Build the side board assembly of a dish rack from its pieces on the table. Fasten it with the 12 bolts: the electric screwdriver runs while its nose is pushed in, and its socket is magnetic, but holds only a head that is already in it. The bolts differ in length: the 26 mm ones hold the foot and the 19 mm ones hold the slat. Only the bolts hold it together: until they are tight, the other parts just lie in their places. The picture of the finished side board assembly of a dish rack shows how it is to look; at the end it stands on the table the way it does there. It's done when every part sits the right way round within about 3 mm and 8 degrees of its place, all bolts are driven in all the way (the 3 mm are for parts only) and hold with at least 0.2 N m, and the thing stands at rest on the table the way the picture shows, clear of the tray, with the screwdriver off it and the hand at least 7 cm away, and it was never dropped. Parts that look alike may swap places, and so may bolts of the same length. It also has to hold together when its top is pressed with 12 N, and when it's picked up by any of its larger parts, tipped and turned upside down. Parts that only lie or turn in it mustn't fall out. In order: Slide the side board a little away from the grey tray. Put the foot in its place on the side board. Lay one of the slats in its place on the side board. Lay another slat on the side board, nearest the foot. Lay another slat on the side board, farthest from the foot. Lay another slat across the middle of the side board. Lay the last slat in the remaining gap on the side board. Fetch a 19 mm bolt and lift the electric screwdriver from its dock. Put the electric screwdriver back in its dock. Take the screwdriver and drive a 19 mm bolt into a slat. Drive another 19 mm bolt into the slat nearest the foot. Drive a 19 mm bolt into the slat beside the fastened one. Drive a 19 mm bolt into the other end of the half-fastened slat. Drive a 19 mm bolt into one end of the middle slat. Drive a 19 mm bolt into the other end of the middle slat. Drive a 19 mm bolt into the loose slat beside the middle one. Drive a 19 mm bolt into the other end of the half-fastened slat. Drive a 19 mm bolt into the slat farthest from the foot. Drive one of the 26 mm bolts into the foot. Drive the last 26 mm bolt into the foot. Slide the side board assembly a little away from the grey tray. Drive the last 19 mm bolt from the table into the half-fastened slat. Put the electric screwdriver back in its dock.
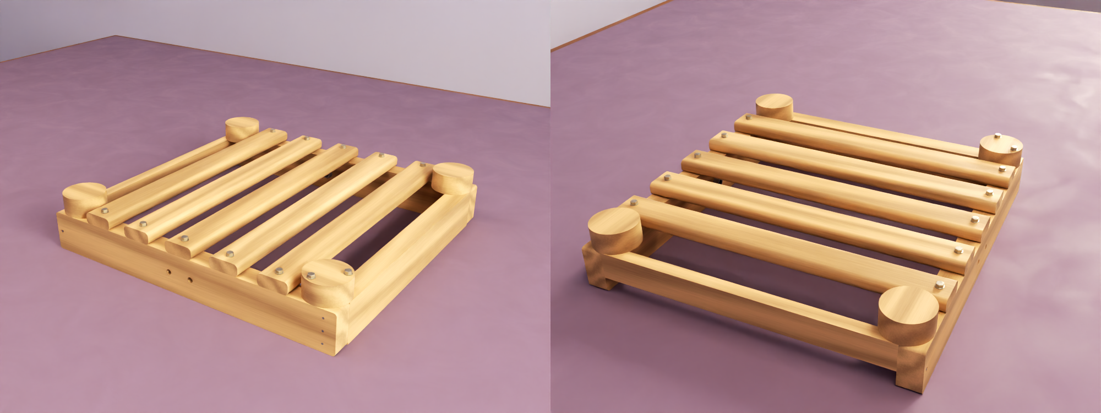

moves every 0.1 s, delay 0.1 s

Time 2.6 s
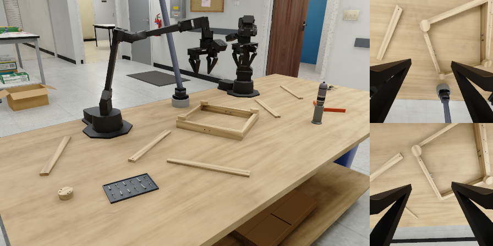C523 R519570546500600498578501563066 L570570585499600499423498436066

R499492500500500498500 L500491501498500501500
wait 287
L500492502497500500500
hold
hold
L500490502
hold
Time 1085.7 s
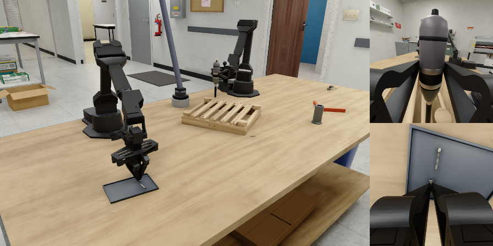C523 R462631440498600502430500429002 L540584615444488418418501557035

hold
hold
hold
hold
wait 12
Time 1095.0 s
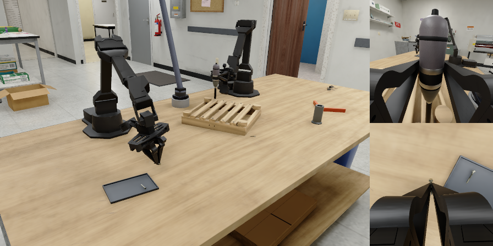C523 R481620451520598506449515415002 L540587615443488418418501557035

R565464543497482475500
R564461544496483475500
R562460545496483475500 L500507500
R561458546496484474500
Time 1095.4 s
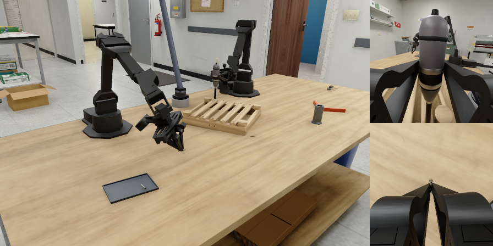C523 R501614465541590512472525407002 L540587615443488418418501557035

R560456548496485474500
R559453548496486475500 L500507500
R556452546496487476500
R548454541496489478500
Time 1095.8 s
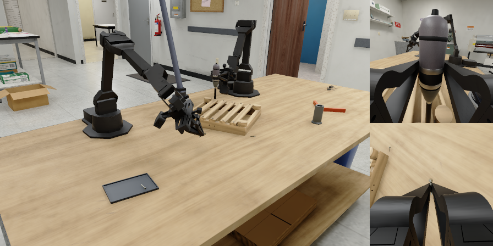C523 R519606479559579519494527404002 L540587615443488418418501557035

R536459532496492481500
R524465522497495486500 L500507500
R514472513
R507476506 L501507500
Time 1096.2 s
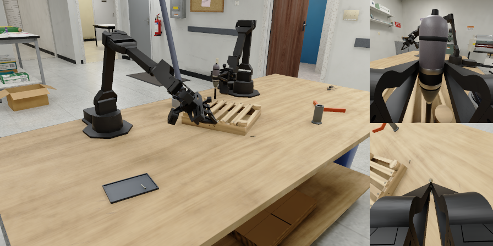C523 R528601487567570523505527404002 L540587615443488418418501557035

R504478503497500495500
R502479501 L501507500
hold
L501508500
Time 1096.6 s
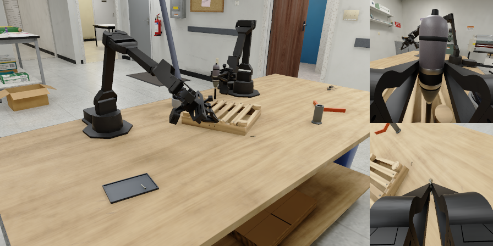C523 R528601487568570523505527404002 L540587615443488418418501557035

hold
hold
hold
L501507500502499498500
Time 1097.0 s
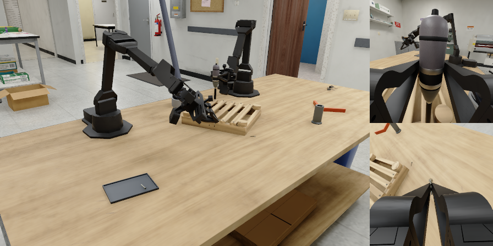C523 R528601487568570523505527404002 L540587615443488418418501557035

hold
hold
hold
hold
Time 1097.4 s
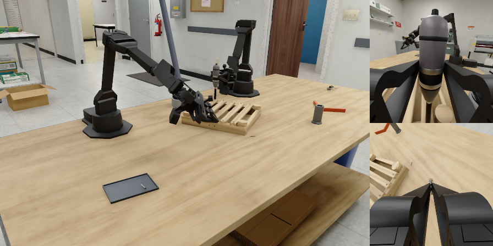C523 R528601487568570523505527404002 L540587615444488418417501556035

hold
hold
hold
L500507500
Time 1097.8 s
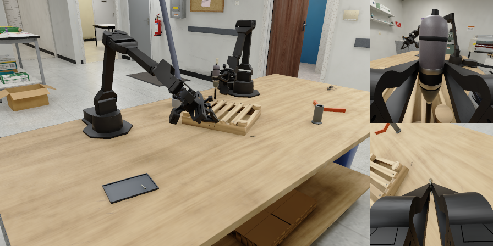C523 R528601487568570523505527404002 L540587615444488418417501556035

hold
L500508500
hold
hold
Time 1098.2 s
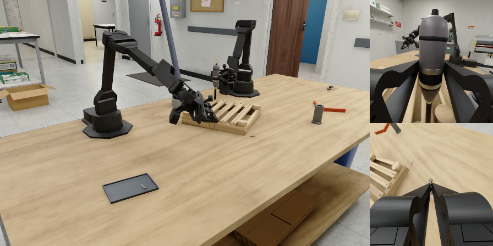C523 R528601487568570523505527404002 L540588615444489418417501556035

hold
hold
L500507500502500498500
hold
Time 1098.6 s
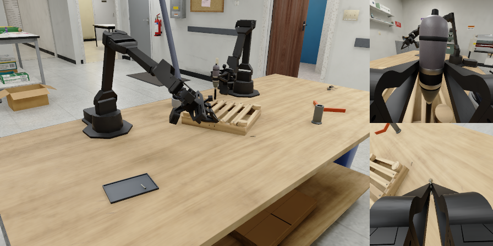C523 R528601488568570523505527404002 L540588615444489418417501556035

hold
hold
hold
hold
